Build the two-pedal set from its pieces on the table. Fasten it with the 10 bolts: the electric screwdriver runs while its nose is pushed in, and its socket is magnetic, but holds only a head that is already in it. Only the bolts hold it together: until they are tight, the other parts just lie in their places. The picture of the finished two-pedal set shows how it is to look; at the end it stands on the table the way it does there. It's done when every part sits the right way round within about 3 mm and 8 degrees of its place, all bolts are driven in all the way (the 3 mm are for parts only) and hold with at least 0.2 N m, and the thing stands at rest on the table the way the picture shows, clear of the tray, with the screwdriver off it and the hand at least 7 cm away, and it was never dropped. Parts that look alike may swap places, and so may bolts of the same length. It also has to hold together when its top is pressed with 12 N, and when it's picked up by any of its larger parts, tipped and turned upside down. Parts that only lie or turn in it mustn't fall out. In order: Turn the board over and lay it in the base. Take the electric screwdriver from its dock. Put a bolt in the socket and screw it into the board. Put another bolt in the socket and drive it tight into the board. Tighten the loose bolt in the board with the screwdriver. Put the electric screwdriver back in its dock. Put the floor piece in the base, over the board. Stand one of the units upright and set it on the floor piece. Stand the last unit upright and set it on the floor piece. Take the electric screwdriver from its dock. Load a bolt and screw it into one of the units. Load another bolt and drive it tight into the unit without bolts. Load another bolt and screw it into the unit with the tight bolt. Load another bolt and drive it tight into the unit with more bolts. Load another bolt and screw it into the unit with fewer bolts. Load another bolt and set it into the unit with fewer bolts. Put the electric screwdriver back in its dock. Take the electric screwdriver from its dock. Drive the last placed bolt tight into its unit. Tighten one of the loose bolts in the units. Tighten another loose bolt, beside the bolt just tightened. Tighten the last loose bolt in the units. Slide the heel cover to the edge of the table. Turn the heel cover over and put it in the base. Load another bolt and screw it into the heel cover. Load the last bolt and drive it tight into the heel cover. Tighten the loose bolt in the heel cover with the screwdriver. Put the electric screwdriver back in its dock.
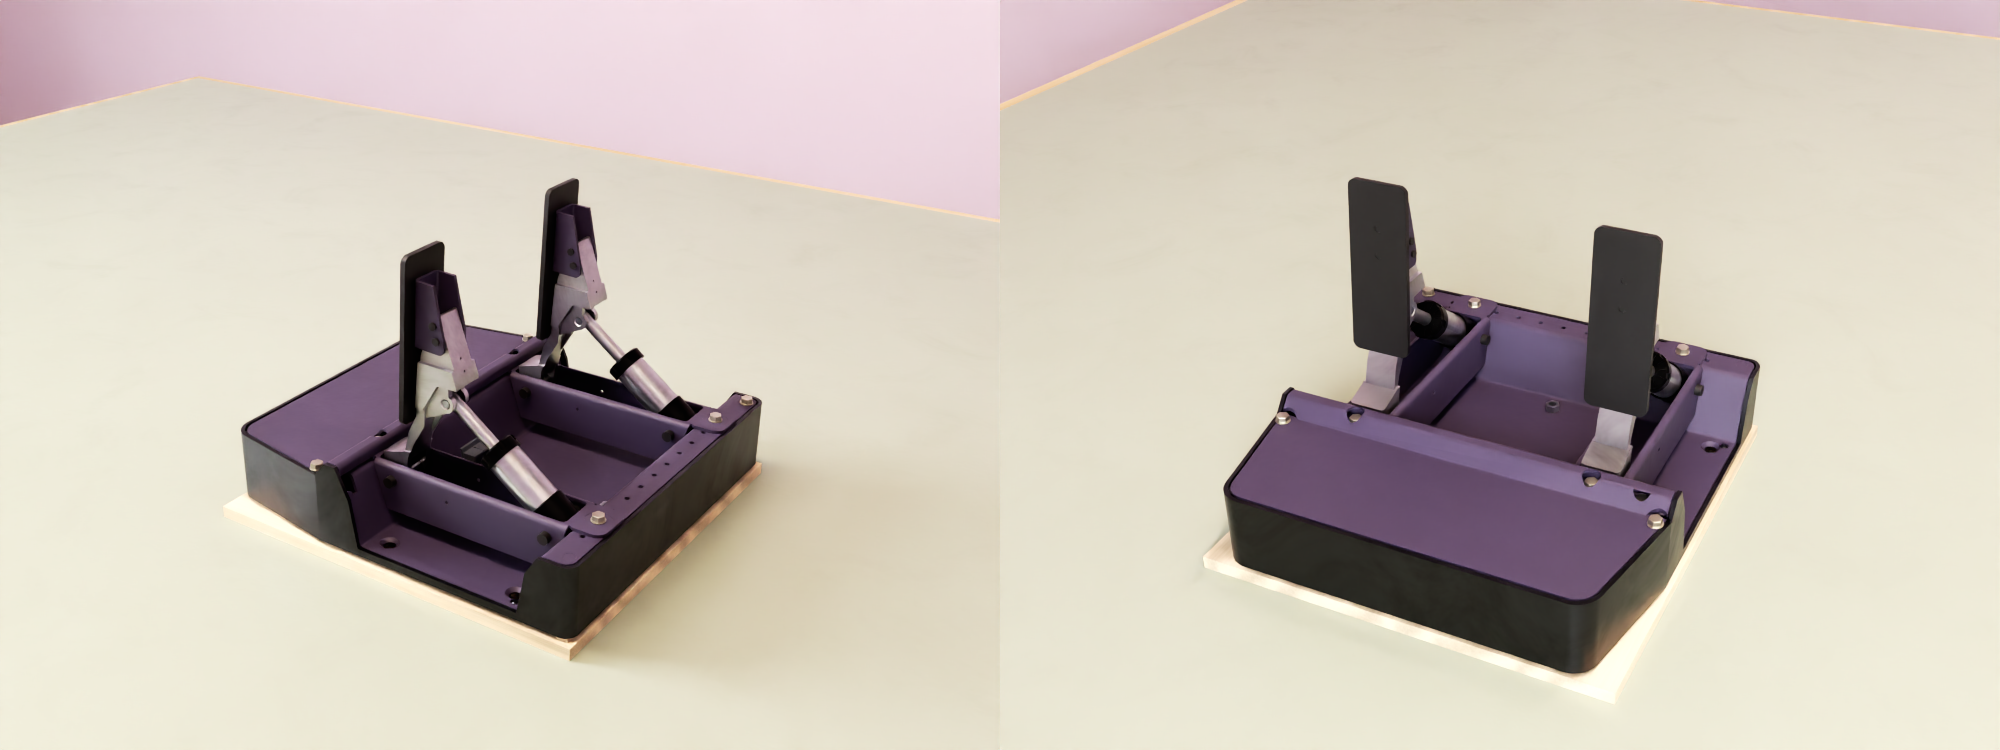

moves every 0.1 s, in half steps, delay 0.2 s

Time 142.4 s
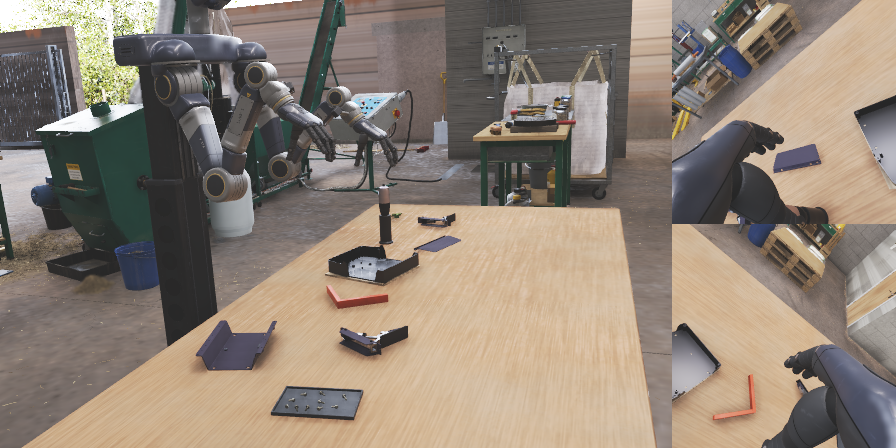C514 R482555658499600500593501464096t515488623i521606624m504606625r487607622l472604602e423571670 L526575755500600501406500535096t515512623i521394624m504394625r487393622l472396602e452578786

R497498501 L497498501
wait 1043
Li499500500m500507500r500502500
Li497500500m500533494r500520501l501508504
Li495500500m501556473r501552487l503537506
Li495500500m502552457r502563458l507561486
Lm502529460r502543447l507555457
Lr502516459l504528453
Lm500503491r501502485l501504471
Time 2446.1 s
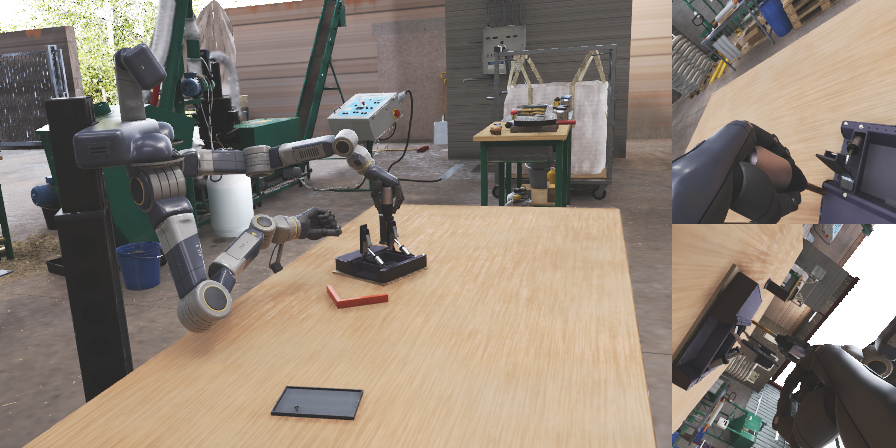C514 R500608670599510497503500600000t518541605i519553607m507544568r490542561l478541554e423621575 L533606723501600502400501494022t514474624i523437625m507437625r490457556l479458551e435568751

L498502499
hold
L498500499t503479494
L497500501
hold
L496500501
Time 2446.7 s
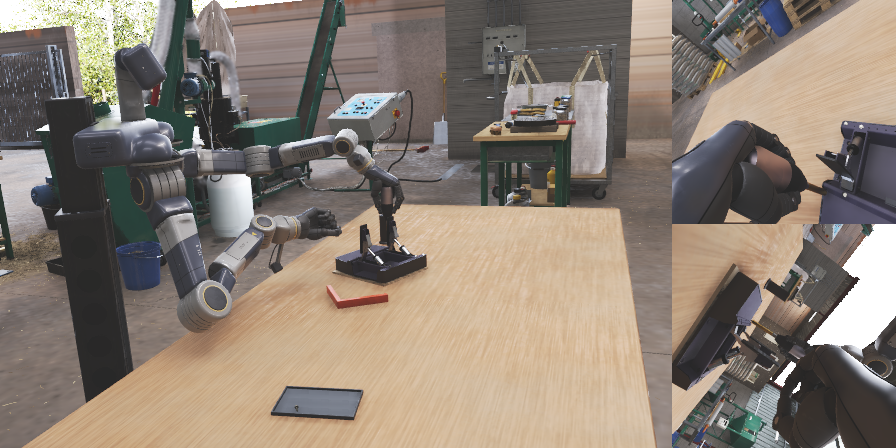C514 R500608670599510497503500600000t518541605i519553607m507544568r490542561l478541554e423621575 L533606723501600502400501494022t514474624i524437625m507437625r490457556l479458551e435568751

L493500502
hold
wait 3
L498500499
L501500498
hold
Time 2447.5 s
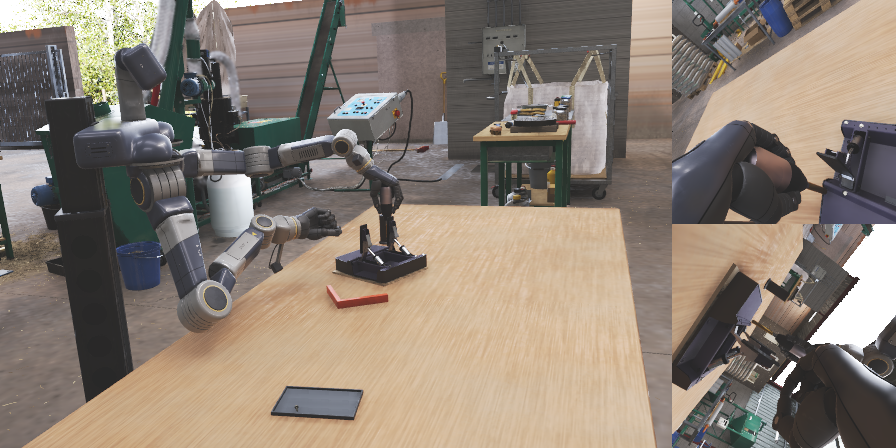C514 R500608670599510497503500600000t518541605i519553607m507544568r490542561l478541554e423621575 L533606723501600502400501494022t515474624i524437625m507437625r490457556l479458551e435568752

L499502497
hold
hold
Lt503479494
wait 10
Lm499510496
Lt504479494
hold
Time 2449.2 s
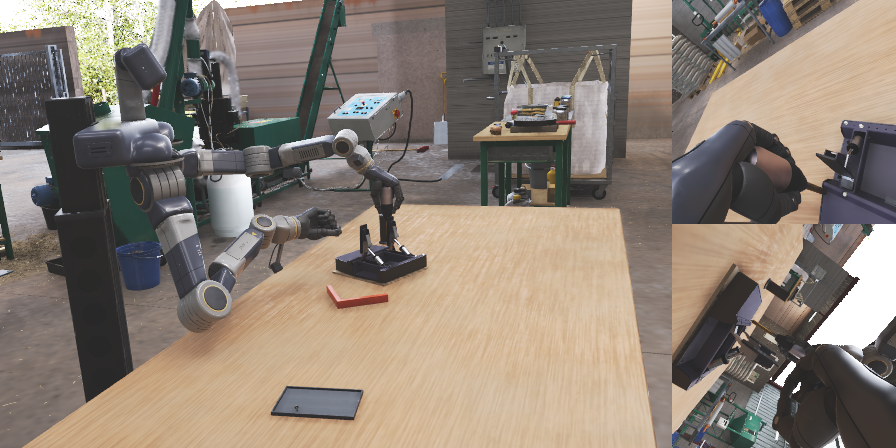C514 R500608670599510497503500600000t518541605i519553607m507544568r490542561l478541554e423621575 L533606723501600502400501494022t514474624i524437625m507437625r490457556l479458551e435568751

hold
hold
L498500499t503479494
L499500502
L501500503
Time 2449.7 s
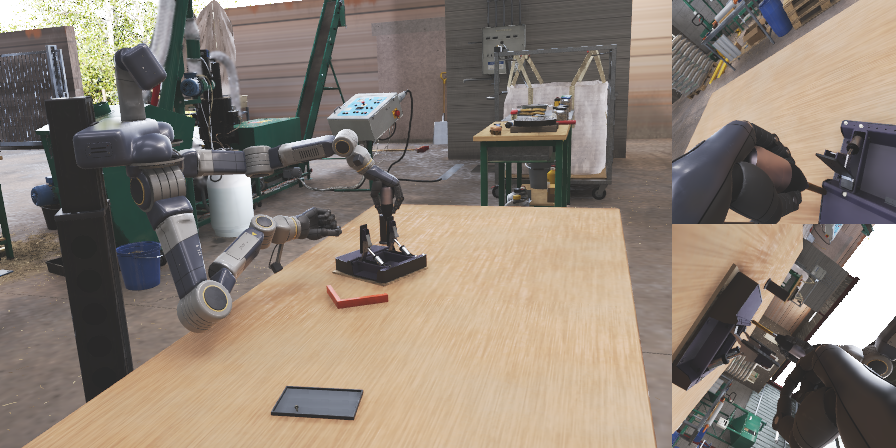C514 R500608670599510497503500600000t518541605i519553607m507544568r490542561l478541554e423621575 L533606723501600502400501494022t515474624i524437625m507437625r490457556l479458551e435568751

L499500504
L494500504
L492500504
L492500499t502479494
L493500495i498511497
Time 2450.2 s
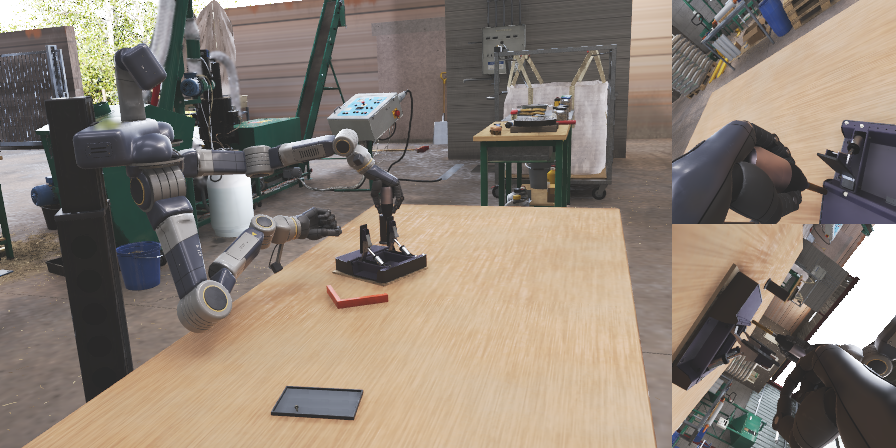C514 R500608669599510497503500600000t518541605i519553607m507544568r490542561l478541554e423621575 L533606723500600501400501494022t515474624i524437625m507437625r490457556l479458551e435568752

L494500492
L499500491
L505500493
L505500498
L506500502
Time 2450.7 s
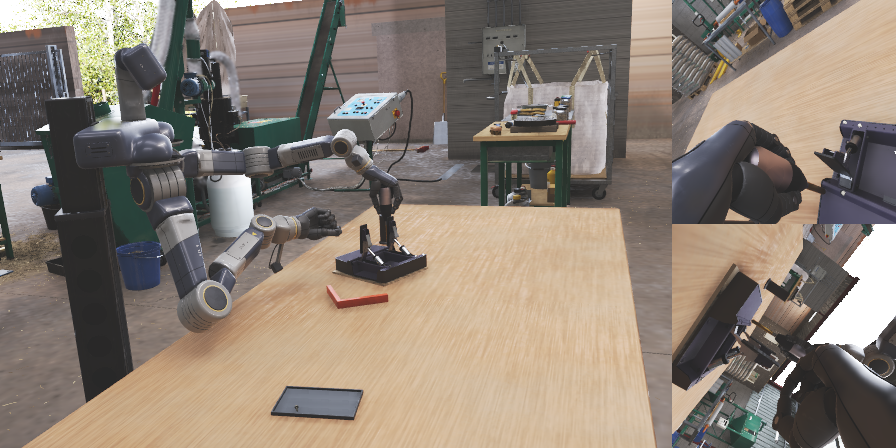C514 R500608670599510497503500600000t518541605i519553607m507544568r490542561l478541554e423621575 L532606722501600502400501494022t515474624i524437625m507437625r490457556l479458551e435568751

L502500505
L500500506
L498500506
L495500502
hold
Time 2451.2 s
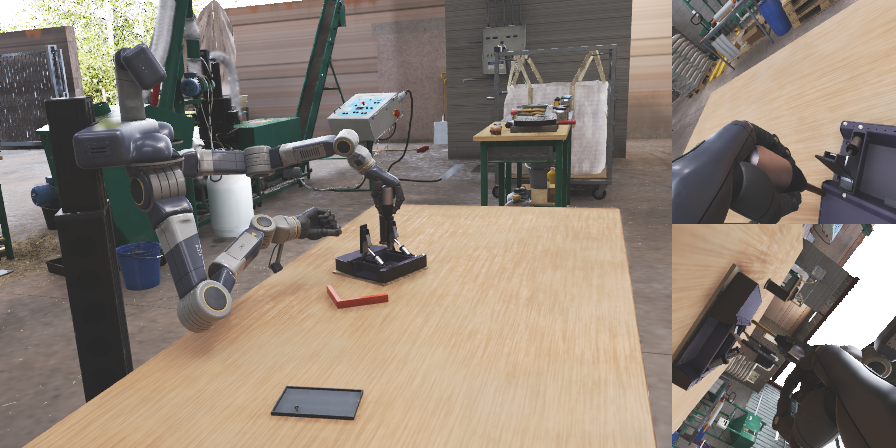C514 R500608670599510497503500600000t518541605i519553607m507544568r490542561l478541554e423621575 L533606723500600501400500494022t515475624i524437625m507438625r490457556l479458551e435568751

L496502499
hold
hold
hold
hold
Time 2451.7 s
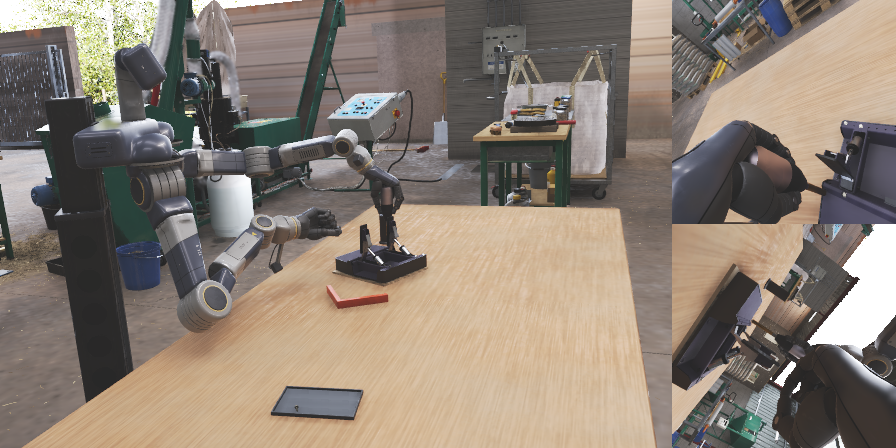C514 R500608670599510497503500600000t518541605i519553607m507544568r490542561l478541554e423621575 L533606723501600502400501494022t515474624i524437625m507437625r490457556l479458551e435568751

hold
hold
hold
Lt502479493
hold
hold
hold
hold
hold
Lt502479494
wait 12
Lt501479494
hold
hold
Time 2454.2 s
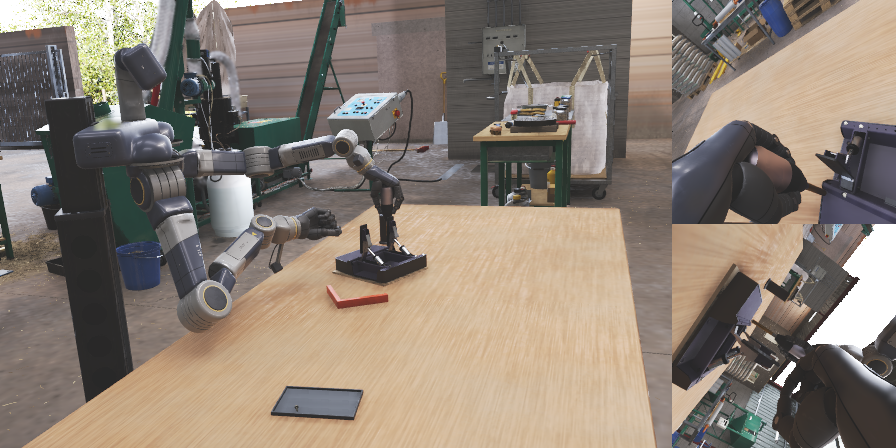C514 R500608670599510497503500600000t518541605i519553607m507544568r490542561l478541554e423621575 L533606723501600502400501494022t515475624i524437625m507437625r490457556l479458551e435568751

Li498510497
Lt502479494
hold
hold
hold
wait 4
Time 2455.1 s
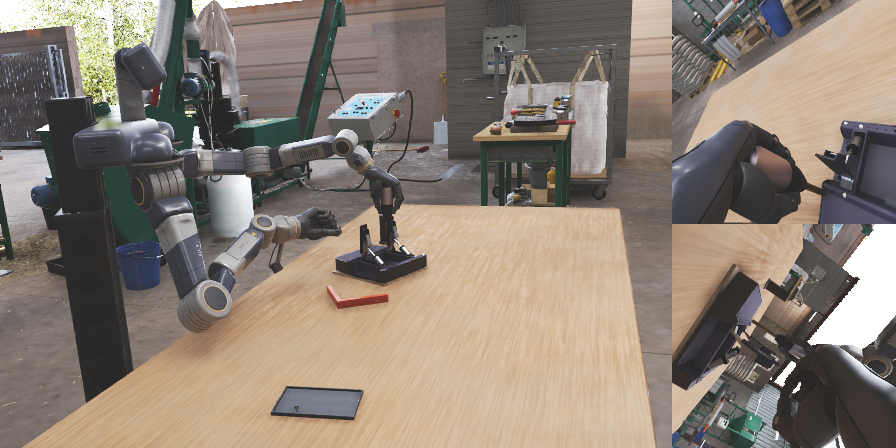C514 R500608670599510497503500600000t518541605i519553607m507544568r490542561l478541554e423621575 L533606723501600502400501494022t514475624i523437625m507437625r490457556l479458551e435568751

hold
hold
Lt503479494
hold
hold
hold
hold
hold
hold
hold
hold
hold
hold
Lt502479494
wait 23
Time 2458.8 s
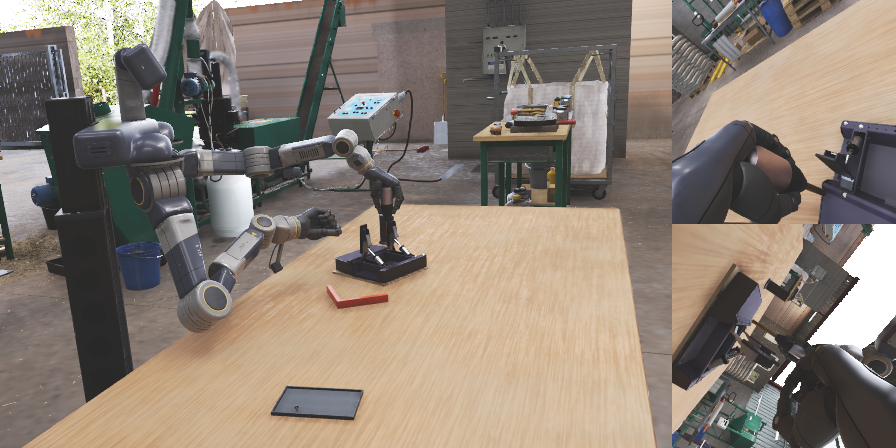C514 R500608670599510497503500600000t518541605i519553607m507544568r490542561l478541554e423621575 L533606723501600502400501494022t514475624i523437625m507437625r490457556l479458551e435568751

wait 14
L498504499
L499506497
L499508497
L498508499
L498508499t502479494
L498510499
hold
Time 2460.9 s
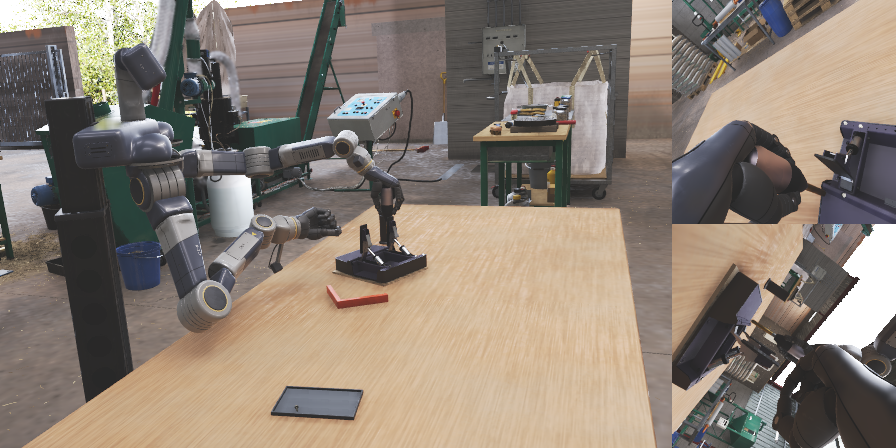C514 R500608670599510497503500600000t518541605i519553607m507544568r490542561l478541554e423621575 L533607723501600502400501494022t514475624i523437625m507438625r490457556l479458551e435569751

hold
hold
L496506501
hold
hold
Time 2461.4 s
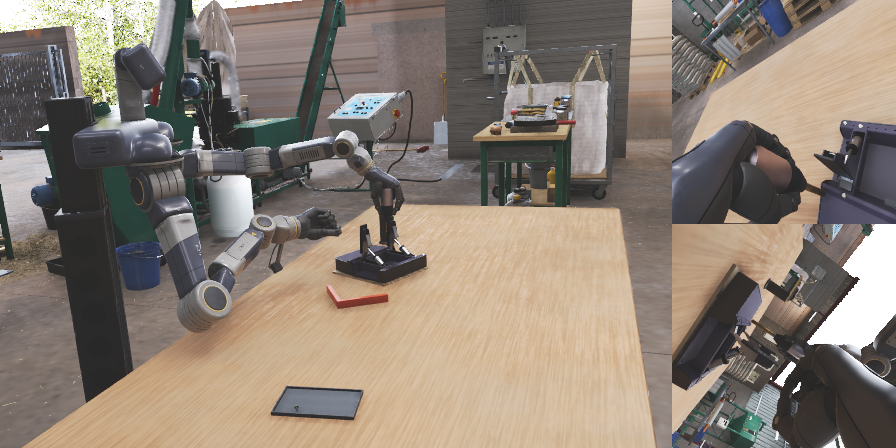C514 R500608670599510497503500600000t518541605i519553607m507544568r490542561l478541554e423621575 L533607722501600502400501494022t514475624i523438625m507437625r490457556l479458551e435569751

hold
hold
hold
hold
L498502499
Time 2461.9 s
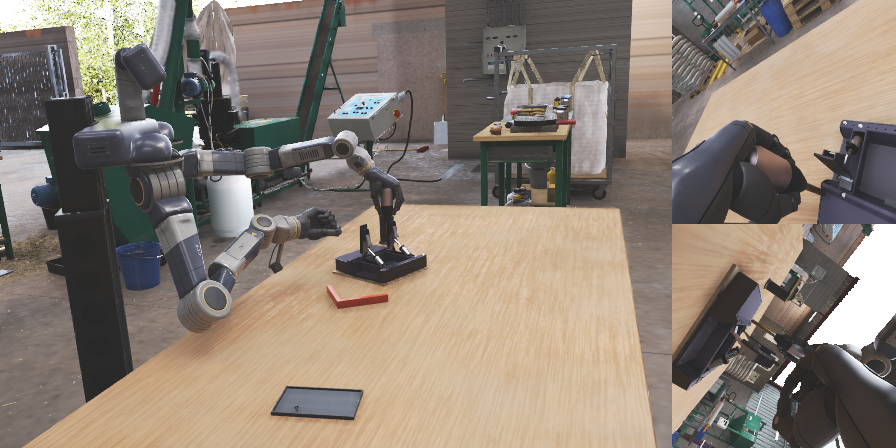C514 R500608670599510497503500600000t518541605i519553607m507544568r490542561l478541554e423621575 L533607723501600502400501494022t514475624i523438625m507437625r490457556l479458551e435569751

L498500499
L498498499
L498498499
hold
hold
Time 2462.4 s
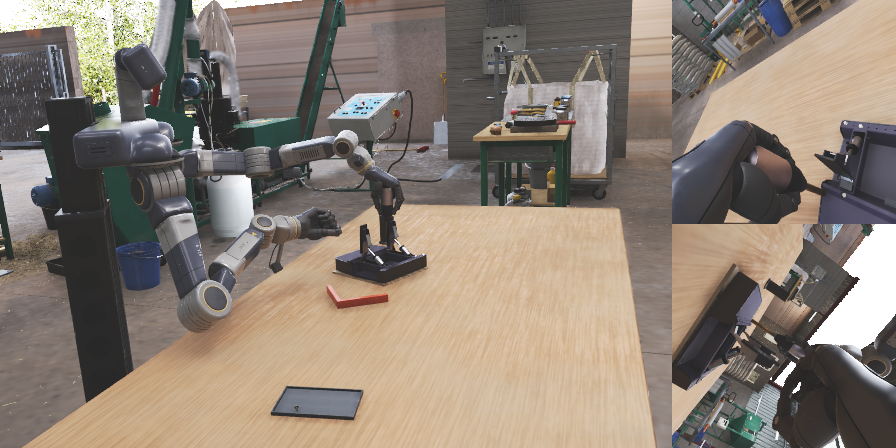C514 R500608670599510497503500600000t518541605i519553607m507544568r490542561l478541554e423621575 L533607722501600502400501494022t514475624i523437625m507437625r490457556l479458551e435569751

hold
hold
Lt503479494
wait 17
L497502501t502484496i499507497m499507497
Lt501495499i500503499m500502499e499496502
L496502501t500501500i500499500m500499500
Lt500502500i500498500m501498500
L497500503498498499500t500503500i499497500m500496500
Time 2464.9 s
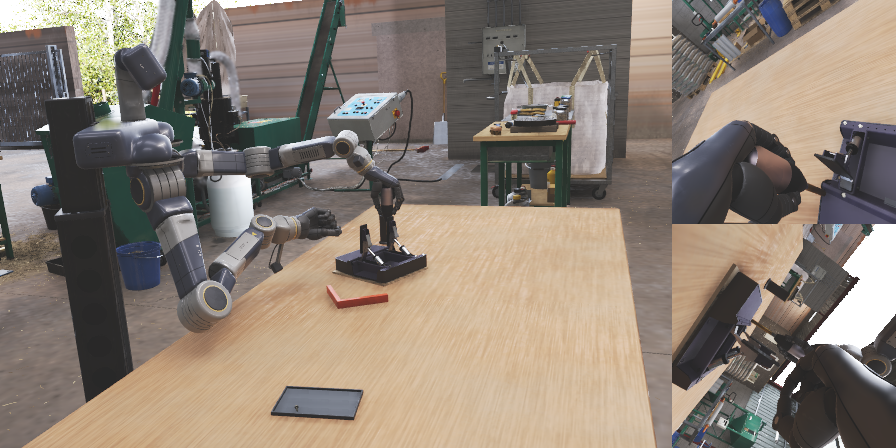C514 R500608670599510497503500600000t518541605i519553607m507544568r490542561l478541554e423622575 L533607723501600502400501494023t514475624i524437625m506437625r490457556l479458551e435568752

Lt500504500i500496500m500496500
L497500501500500500500i500497500
Lt500501500i500495500m500496500r500501502l500501502
Lt501494501i500505500m500504501r500503510l500503509
Li500505500m500504500
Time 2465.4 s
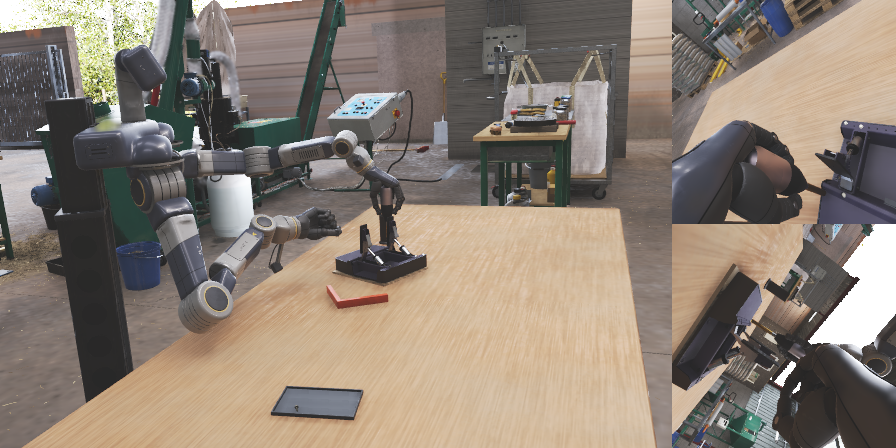C514 R500608670599510497503500600000t518541605i519553607m507544568r490542561l478541554e423621575 L533607723501600501400501493032t514480624i523433625m506433625r490457556l479458551e435568752

Lt501499500r500501507
Lt501494499i500502499
Lt502486497i499506498m500505498r500499499l500499499
Lt502478494i499509497m499508497r500500497l501500497
L497496501t502476494i499510497m499509497l501499497
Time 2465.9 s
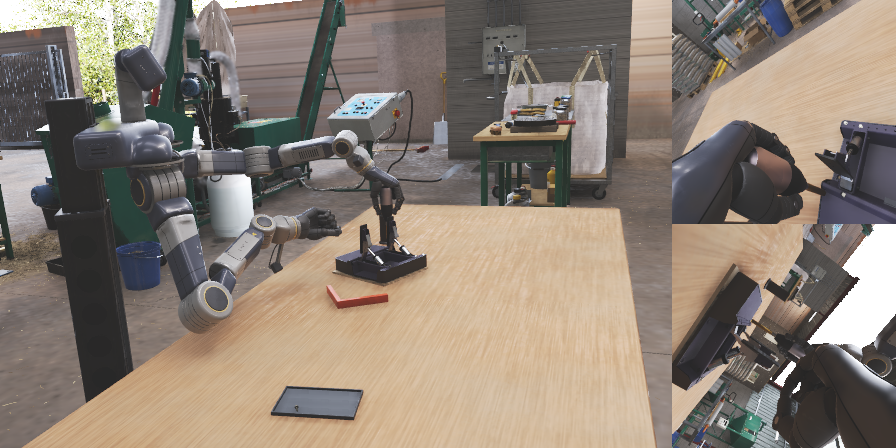C514 R500608670599510497503500600000t518541605i519553607m507544568r490542561l478541554e423622575 L533607723501600501400501494030t514479625i524434626m507434625r490460566l478461560e435568752

L497488501r500500497
L498476499t502478494i498510497r500500497l501500498
L500462500l500500498
L497456497m500509496r500500497l500500498
L495464496l500500498
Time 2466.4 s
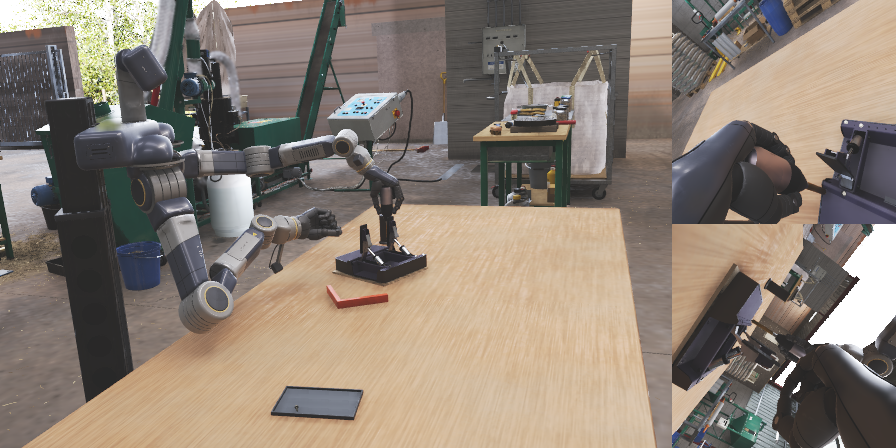C514 R500608670599511497503500600000t518541605i519553607m507544568r490542561l478541554e423622575 L533606723500600501400500493027t514477625i524434625m506435625r490460562l479460556e435567752

L497476497r500499497l500499498
L497488501l500499498
L497494501r500499498l500499498
Lr500499498
L496496499l500499499
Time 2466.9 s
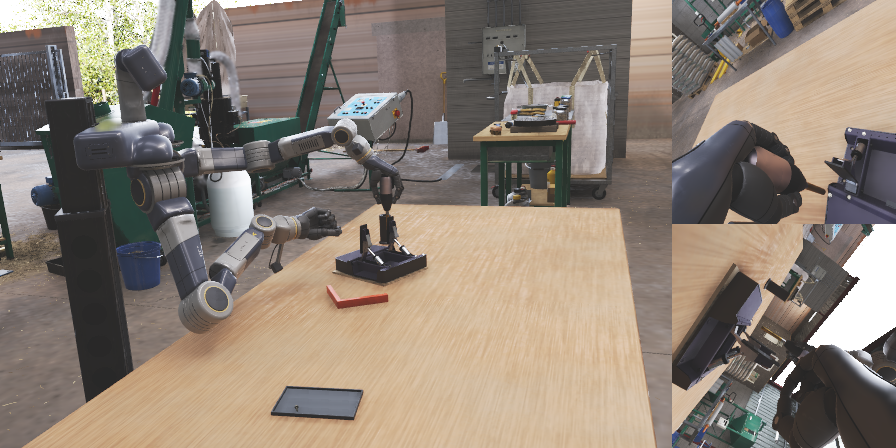C514 R500608670599510497503500600000t518541605i519553607m507544568r490542561l478541554e423622575 L533599723501600501400501494027t514477625i523434625m506435625r490459558l479460553e435564751

Lr499499499
Lr499499499
hold
hold
Lr500499500
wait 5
Lt501478494
hold
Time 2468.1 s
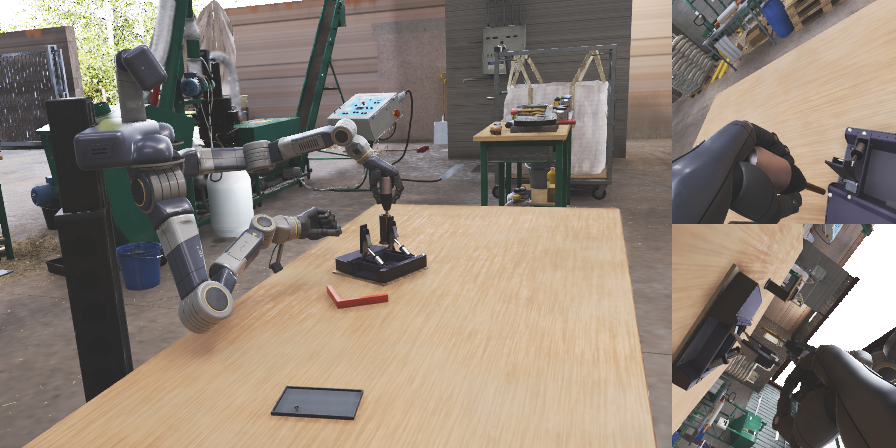C514 R500608670599510497503500600000t518541605i519553607m507544568r490542561l478541554e423622575 L533599723501600501400501494027t514477625i523434625m506435625r490457556l479458551e435564751

hold
Lm500509497
Lt502478494
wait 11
Lt503478494
hold
hold
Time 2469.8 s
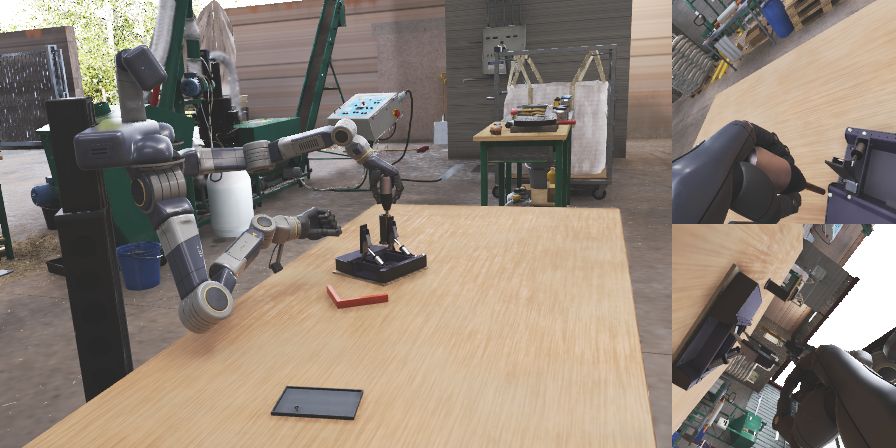C514 R500608670599510497503500600000t518541605i519553607m507544568r490542561l478541554e423622575 L533599723501600501400501494027t514476624i523434625m506435625r490457556l479458551e435564751

hold
Lt502478494
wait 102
Lm500509496
hold
hold
hold
hold
hold
hold
hold
hold
hold
hold
hold
hold
hold
hold
hold
hold
hold
hold
hold
hold
hold
hold
hold
hold
hold
hold
hold
hold
hold
hold
hold
hold
hold
hold
hold
hold
hold
hold
hold
hold
hold
hold
hold
hold
hold
hold
hold
hold
hold
hold
hold
hold
hold
Li499510498
hold
hold
hold
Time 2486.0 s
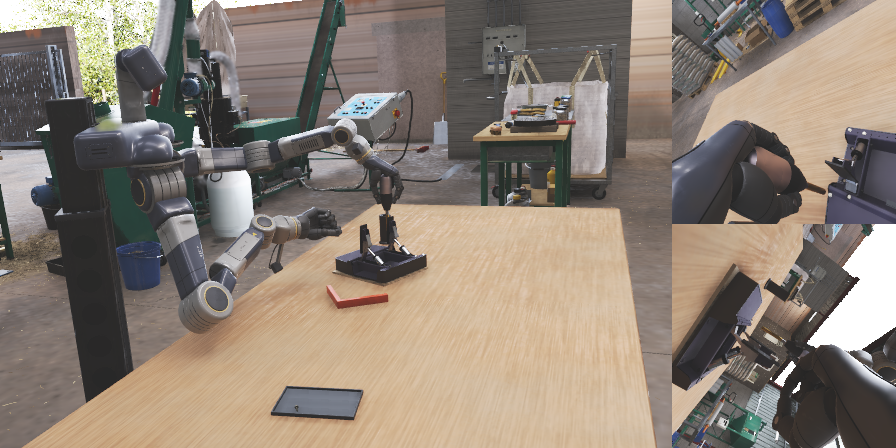C514 R500608670599510497503500600000t518541605i519553607m507544568r490542561l478541554e423622575 L533599723501600501400501494027t514476625i524434626m507435625r490457556l479458551e435564751

Li498510497
hold
hold
Lt503478494m499509497
hold
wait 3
